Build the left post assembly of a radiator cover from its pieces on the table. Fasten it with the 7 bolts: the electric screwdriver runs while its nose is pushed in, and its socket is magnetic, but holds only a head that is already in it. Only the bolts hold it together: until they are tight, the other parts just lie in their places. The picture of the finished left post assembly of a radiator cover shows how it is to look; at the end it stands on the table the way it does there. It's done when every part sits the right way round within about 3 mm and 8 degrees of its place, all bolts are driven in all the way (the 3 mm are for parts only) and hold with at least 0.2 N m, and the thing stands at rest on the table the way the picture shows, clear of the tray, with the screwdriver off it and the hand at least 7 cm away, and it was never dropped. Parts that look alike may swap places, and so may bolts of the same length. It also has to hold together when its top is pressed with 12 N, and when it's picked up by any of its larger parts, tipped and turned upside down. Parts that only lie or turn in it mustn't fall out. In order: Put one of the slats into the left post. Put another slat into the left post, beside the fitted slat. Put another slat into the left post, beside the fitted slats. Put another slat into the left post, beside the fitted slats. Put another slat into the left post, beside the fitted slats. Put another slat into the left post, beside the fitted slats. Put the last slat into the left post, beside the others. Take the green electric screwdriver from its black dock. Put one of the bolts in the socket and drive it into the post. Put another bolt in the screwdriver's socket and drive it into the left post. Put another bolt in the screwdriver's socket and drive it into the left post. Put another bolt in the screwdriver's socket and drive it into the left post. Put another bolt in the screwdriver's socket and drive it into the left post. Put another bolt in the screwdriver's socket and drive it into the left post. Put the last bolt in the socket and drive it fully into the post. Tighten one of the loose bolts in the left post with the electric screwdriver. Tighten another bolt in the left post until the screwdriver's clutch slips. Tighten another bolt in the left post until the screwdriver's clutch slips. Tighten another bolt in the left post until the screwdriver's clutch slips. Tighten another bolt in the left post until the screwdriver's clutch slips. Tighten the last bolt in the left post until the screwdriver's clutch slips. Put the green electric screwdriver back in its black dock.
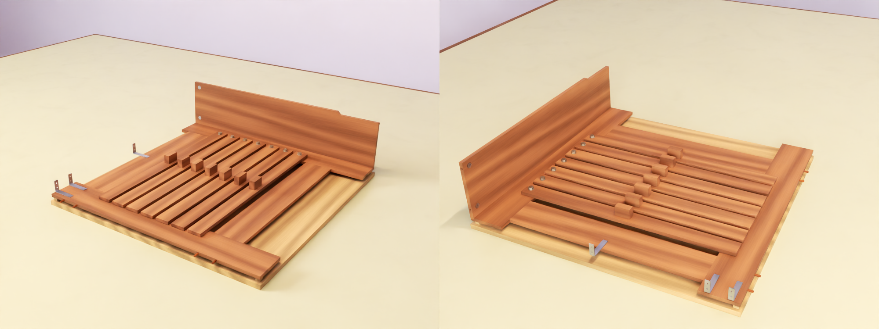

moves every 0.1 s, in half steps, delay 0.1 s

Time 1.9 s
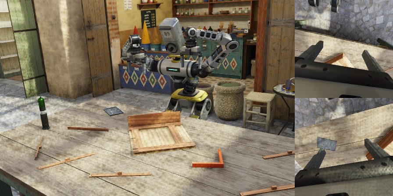C517 R477602708500600500579500439110e458579770 L563595691500600499579500439110e630560709

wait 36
R500494500 L500494500
R500482500e500482500 L500482500e500482500
R500468500e498468501 L500470500e502466499
R500458500e498456501 L500458500e502456499
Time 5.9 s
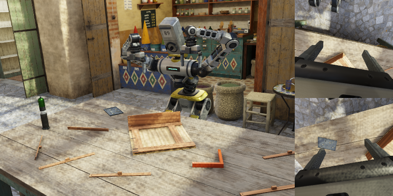C517 R477598708500600500579500439110e458575770 L563591691500600499579500439110e630556709

R500450500e498448501 L500450500e500448500
R500442500e498440501 L500442500e500440500
R500436500e497436500 L500436500e503432498
R500436500e493434498 L500434500e504426495
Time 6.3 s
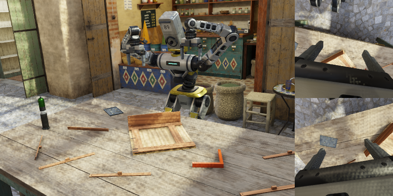C517 R477587708500600500579500439110e458566770 L563580691500600499579500439110e629548710

R500438500e488432497 L500436500e507424492
R502442499e485436497 L500444500e510424487
R500450497e481442495 L500452500e513428485
R500462497e478452494 L500462500e514436482
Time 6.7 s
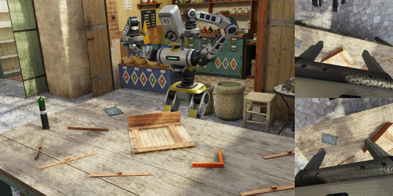C517 R477574708500600499579499439110e460553770 L563566691500600499579500439110e628536711

R500474500e478466494 L500474500e514450482
R500488500e479480496 Le513466485
L500498500
hold
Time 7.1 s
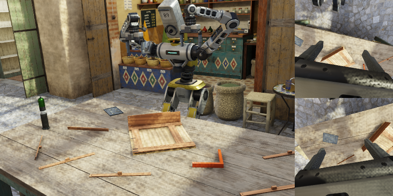C517 R477569708500600500580500439110e458546770 L563562691500600499579500439110e630527709

hold
hold
R500498500
E499500
E486502
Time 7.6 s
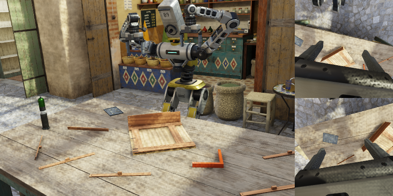C517 R477569708500600500579500439110e458546770 L563562691500600499579500439110e630527709

E458505
E425510
E400513
E394514
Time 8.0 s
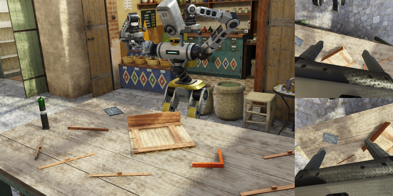C517 R477569708500600500579500439110e458546770 L563562691500600499579500439110e630527709

E409512
E441507
hold
hold
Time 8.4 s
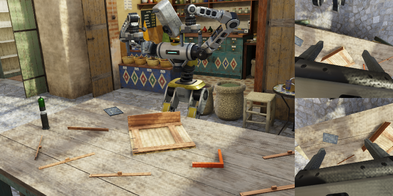C517 R477569708500600500579500439110e458546770 L563562691500600499579500439110e629527709

hold
hold
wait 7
E508500
E530500
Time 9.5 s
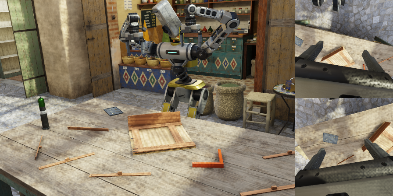C517 R477569708500600500579500439110e458546770 L563562691500600499579500439110e629527709

E561500
E594500
E622500
E640500
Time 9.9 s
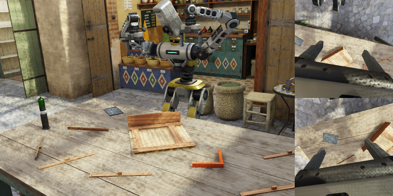C517 R477569708500600500579500439110e458546770 L563562691500600499579500439110e629527709

E646500
E640500
E623500
E596500
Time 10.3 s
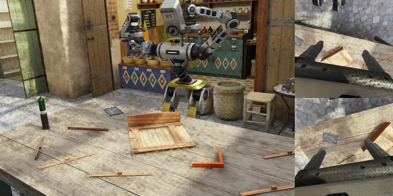C517 R477569708500600500579500439110e458546770 L563562691500600499579500439110e629527709

E562500
hold
hold
hold
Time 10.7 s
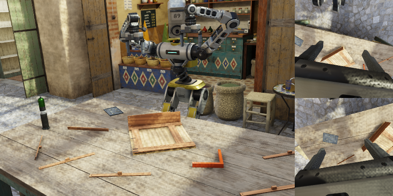C517 R477569708500600500579500439110e458546770 L563562691500600499579500439110e629527709

hold
hold
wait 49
R500504504
R499516518e481500521
